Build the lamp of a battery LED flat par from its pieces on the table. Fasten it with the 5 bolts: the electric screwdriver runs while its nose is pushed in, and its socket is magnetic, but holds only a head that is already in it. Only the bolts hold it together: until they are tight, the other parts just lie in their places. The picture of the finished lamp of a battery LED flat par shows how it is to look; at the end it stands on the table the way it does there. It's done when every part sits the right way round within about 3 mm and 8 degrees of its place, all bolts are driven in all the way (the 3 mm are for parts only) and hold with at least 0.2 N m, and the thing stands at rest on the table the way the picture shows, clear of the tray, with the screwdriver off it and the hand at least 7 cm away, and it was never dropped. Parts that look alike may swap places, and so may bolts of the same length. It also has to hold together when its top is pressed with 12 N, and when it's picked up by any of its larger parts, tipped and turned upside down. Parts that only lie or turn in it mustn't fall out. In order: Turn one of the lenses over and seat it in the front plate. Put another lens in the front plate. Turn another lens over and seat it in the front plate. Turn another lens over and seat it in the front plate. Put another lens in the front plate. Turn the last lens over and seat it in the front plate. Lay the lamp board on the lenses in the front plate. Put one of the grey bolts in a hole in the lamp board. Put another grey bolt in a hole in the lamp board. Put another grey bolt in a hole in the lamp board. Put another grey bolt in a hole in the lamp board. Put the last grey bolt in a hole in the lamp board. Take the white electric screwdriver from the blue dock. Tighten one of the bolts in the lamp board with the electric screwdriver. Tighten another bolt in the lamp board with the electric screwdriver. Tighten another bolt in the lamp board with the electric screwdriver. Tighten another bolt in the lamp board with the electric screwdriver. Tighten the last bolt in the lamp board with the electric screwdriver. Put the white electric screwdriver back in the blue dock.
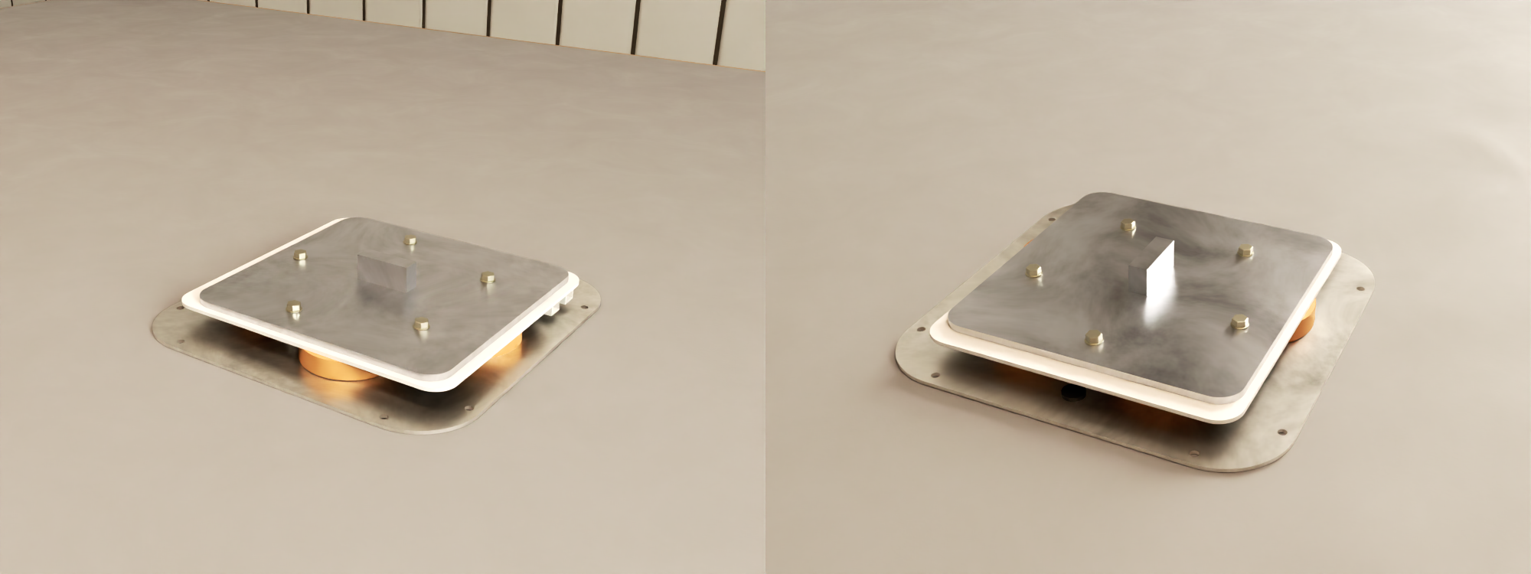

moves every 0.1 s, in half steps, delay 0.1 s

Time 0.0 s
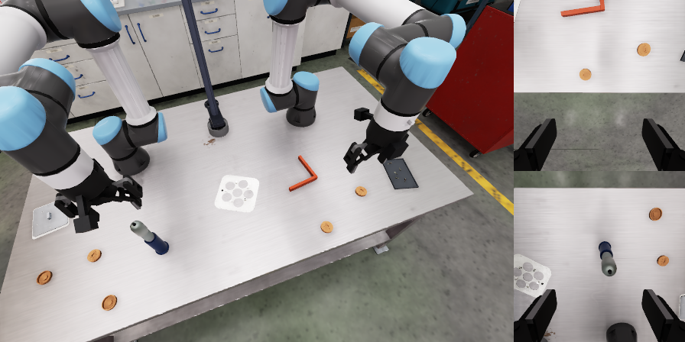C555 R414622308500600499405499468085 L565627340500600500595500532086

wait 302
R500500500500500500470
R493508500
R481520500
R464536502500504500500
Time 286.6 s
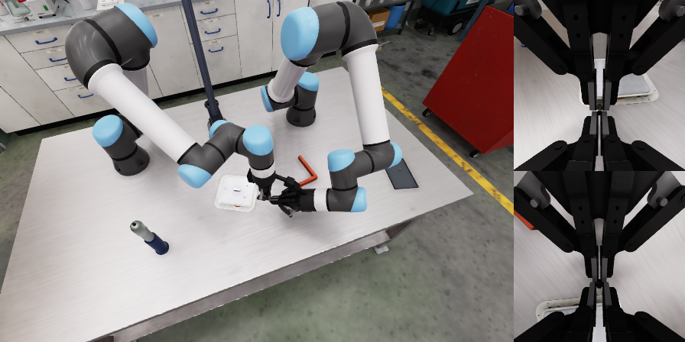C555 R502685352509600497472499404006 L507690351413542525528501596002

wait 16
L500500500500500500510
hold
hold
hold
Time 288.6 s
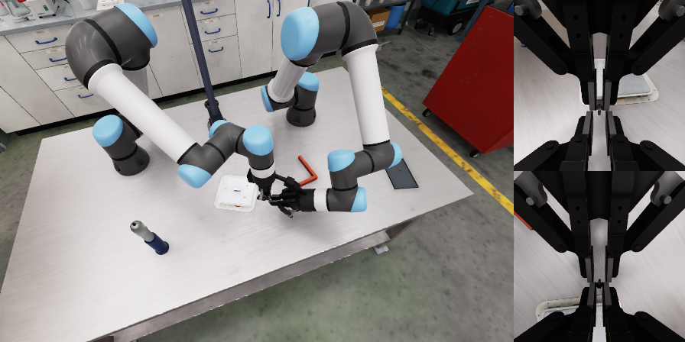C555 R502685352509600497472499404006 L507690351413542525528501596016

hold
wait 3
R497492501 L508500498
R495478504 L526500492
R484476514 L547500489
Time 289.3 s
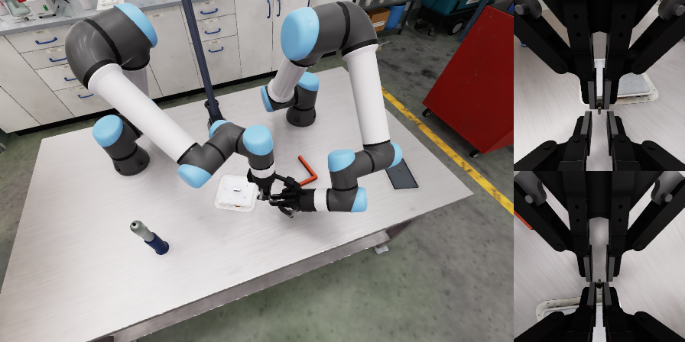C555 R501685353509600497472499404006 L508690351413542525528501596016

R468490530 L568500488
R451506545 L583500494504498498496
R437518558 L590500506510496492500
R427522563 L586500517514494485500
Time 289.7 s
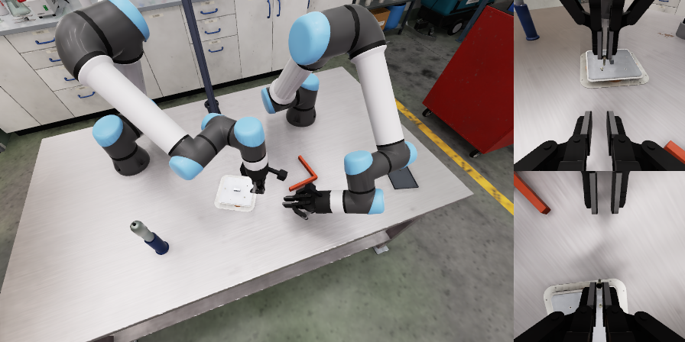C555 R495682359509600497472499404006 L522690349413543524527500596011

R422524567 L580500525517492480500
R425522566 L569502528520490475500
R428520564 L562504526523490474500
R441524555 L558502524521488473500
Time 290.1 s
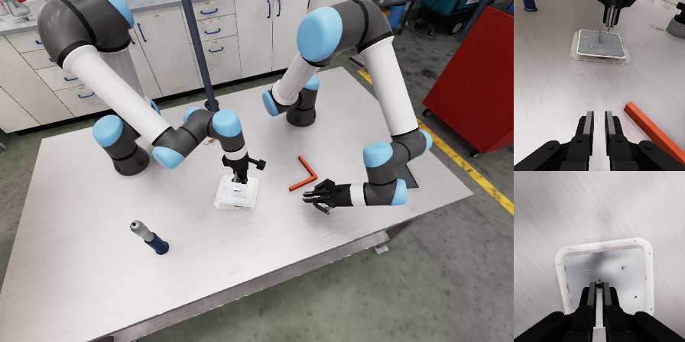C555 R478687373509599496471499404006 L539691354418551525519484597012

R456530541 L556502523521486473500
R474534524 L556502523520486475500
R488534512 L558502524518486474500
R496526502 L559500522519484472500
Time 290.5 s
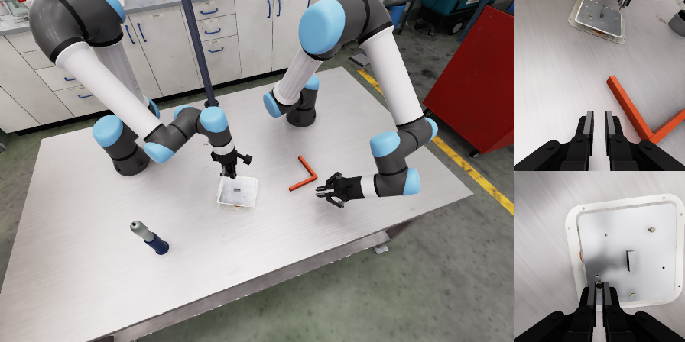C555 R468693382509600496472499404006 L552691359425561525505467594012

L558500521519484472500
L558502521518484474500
L558500521517482473500
L559500522516482474500
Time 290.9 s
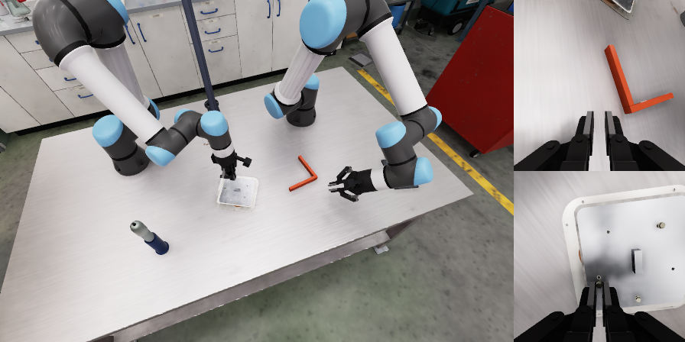C555 R467697382509600497472499404006 L565691364435571526485454588012

L559500522514482473500
L559500522514480473500
L556500523514480473500
L558502524514480473500
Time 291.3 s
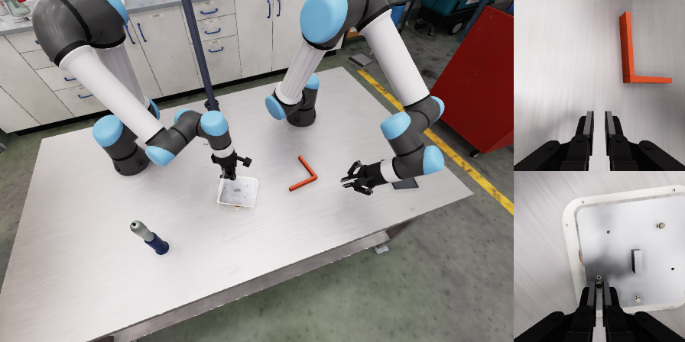C555 R467697382509600497472499404006 L578691369445580526463450578012

L559500522514480473500
L559500522511480474500
L558502521509480473500
L556502523509478473500
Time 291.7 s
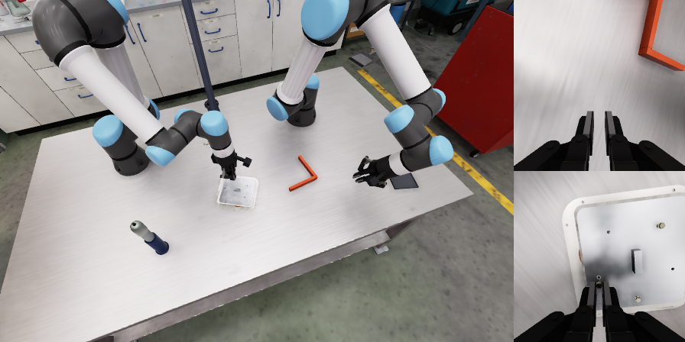C555 R467697382509600497472499404006 L591692374457586526442451566012

L556500523509476473500
L558500524508476475500
L558500524507478474500
L558500524507478474500
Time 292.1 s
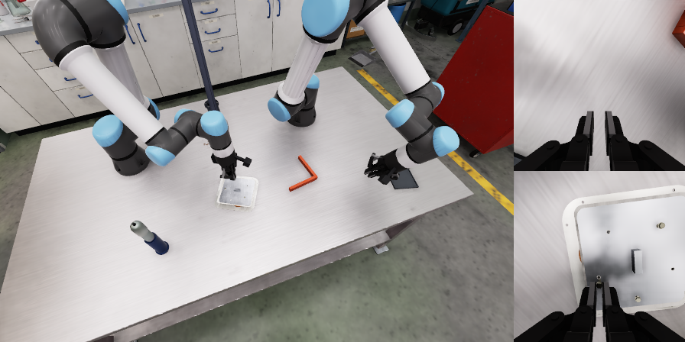C555 R467697382509600497472499404006 L604692379469592526423460550012

L559502522505476473500
L559502522504476474500
L559500522504476474500
L561502523504476474500
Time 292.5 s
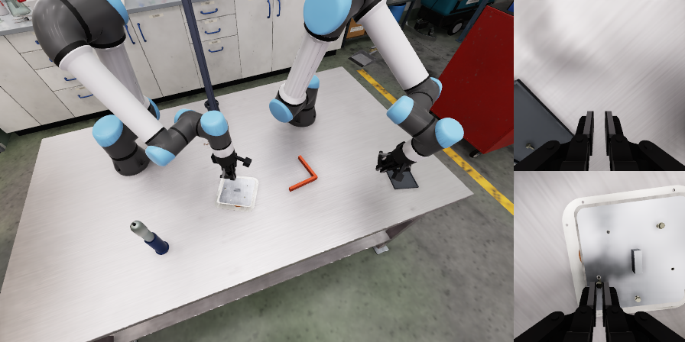C555 R467697382509600497472499404006 L617692385482595525409474534012

L563502524502476473500
L566500526501478475500
L571500526500480477500
L569510525499484483500
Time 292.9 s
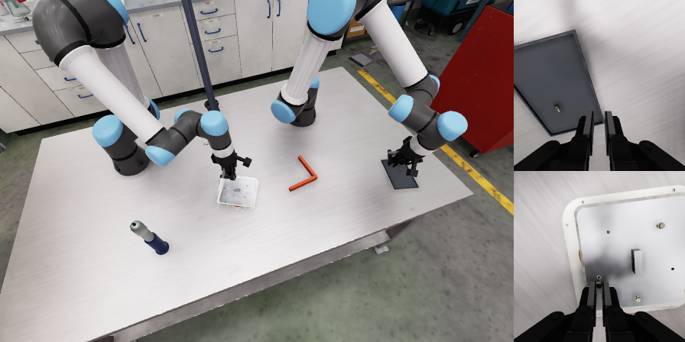C555 R467697382509600497472499404006 L631692390495597525402491516012

L555524522499492490500
L536534515500496496500
L516534508
L504524500
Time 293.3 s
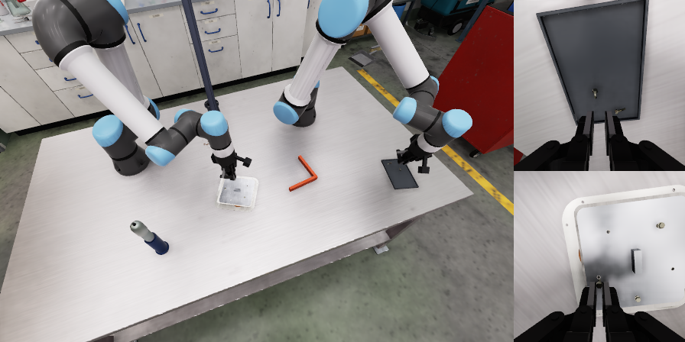C555 R467697382509600497472499404006 L643697395501597525400499507012

hold
L498502499
hold
hold
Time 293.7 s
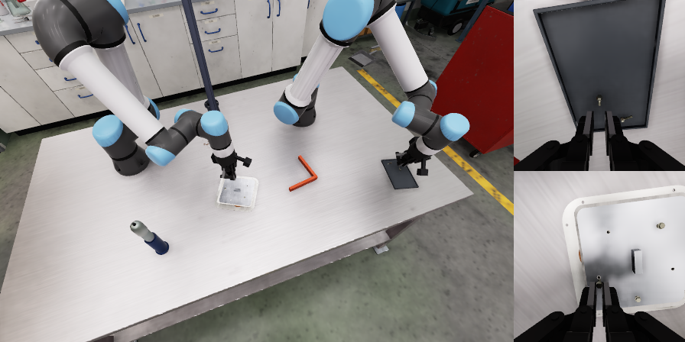C555 R467697382509600497472499404006 L643700395501597525400500507012

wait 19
R499502502
R499504502
R499506502
R499506502
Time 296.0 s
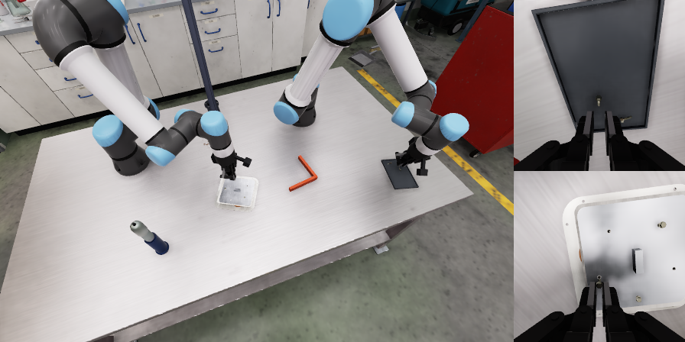C555 R467697382509600497472499404006 L643700395501597525400500507012

R502506501
hold
R500502500
hold
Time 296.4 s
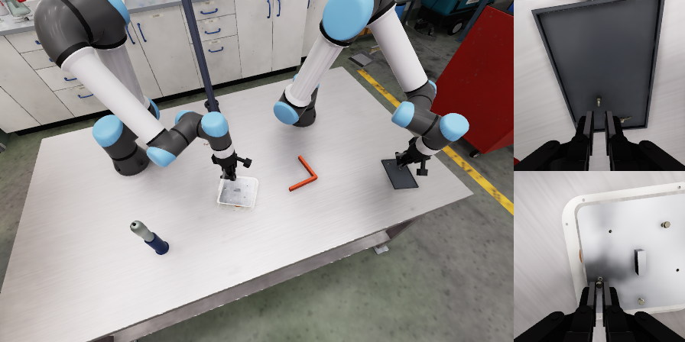C555 R467698383509600497472499404006 L643700395501597525400500507012

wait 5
R500502500
hold
R500504500
R500504500
